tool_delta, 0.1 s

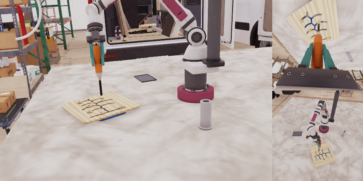R -182 238 1156, 3 91 -41, 100 1 10, 31. Camera 443, -2 31 95, 100 6 0

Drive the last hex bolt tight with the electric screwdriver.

R501501501500500500469
